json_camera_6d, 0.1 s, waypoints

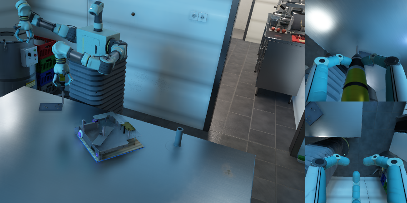R -892 -424 2086, -11 88 46, -65 -41 64, 36, tips 0 -26 133, 23 13 133, -22 13 133. L -562 -102 1848, -7 89 45, -56 34 -76, 28, tips 0 22 132, 17 -11 132, -22 -10 132. Base. Camera 1025, 11 -88 -46
{"right": {"position": [-0.892, -0.424, 2.086], "rotation": [-0.755, 0.225, -0.616, -0.646, -0.413, 0.642], "gripper": 0.036, "thumb": [0.000, -0.026, 0.133], "index": [0.023, 0.013, 0.133], "middle": [-0.022, 0.013, 0.133]}, "left": {"position": [-0.562, -0.102, 1.848], "rotation": [0.827, 0.307, -0.472, -0.558, 0.340, -0.757], "gripper": 0.028, "thumb": [0.000, 0.022, 0.132], "index": [0.017, -0.011, 0.132], "middle": [-0.022, -0.010, 0.132]}, "base": [0.000, 0.000, 0.000]}

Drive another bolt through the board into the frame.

{"right": {"position": [-0.892, -0.423, 2.086], "rotation": [-0.757, 0.228, -0.613, -0.645, -0.415, 0.642], "gripper": 0.037, "thumb": [0.000, -0.027, 0.133], "index": [0.023, 0.014, 0.133], "middle": [-0.021, 0.012, 0.132]}, "left": {"position": [-0.694, -0.114, 1.921], "rotation": [0.789, 0.336, -0.515, -0.608, 0.305, -0.733], "gripper": 0.013, "thumb": [0.000, 0.006, 0.120], "index": [-0.004, 0.001, 0.113], "middle": [0.000, 0.002, 0.115]}, "base": [0.000, 0.001, 0.000]}
